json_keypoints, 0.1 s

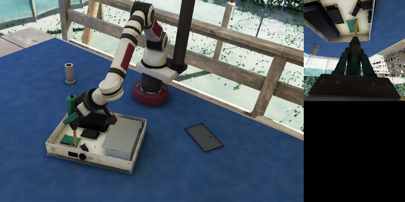R 478 -29 148, 7 -66 -75, 99 11 -1, 34. Camera 969 546 768, -71 -39 -58, -54 84 9
{"arm": {"points": [469.5, 50.3, 237.9, 451.1, -32.1, 148.5, 504.5, -26.1, 148.1]}}

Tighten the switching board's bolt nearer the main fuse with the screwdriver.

{"arm": {"points": [470.7, 50.5, 233.7, 469.0, -30.0, 144.2, 488.9, -27.8, 144.1]}}
